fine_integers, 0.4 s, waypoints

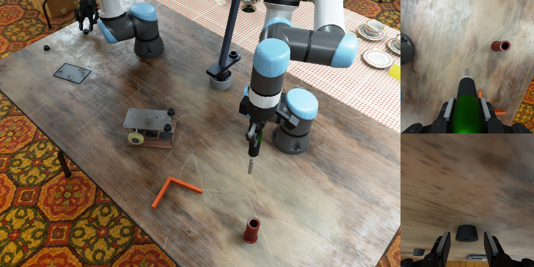R 183 -770 790, 56 32 -76, -50 87 0, 45. L 381 441 1102, 0 0 -100, 96 27 0, 31. Camera 925 739 1859, -46 -43 -78, -68 73 0
18295,-76961,79013,-6349,23665,2273,4472,38083,44125,110167,-19011,-25010,66,3094

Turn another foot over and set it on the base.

18284,-76958,79131,-6344,23668,2270,32,38073,44095,110264,-19000,-24994,24,103
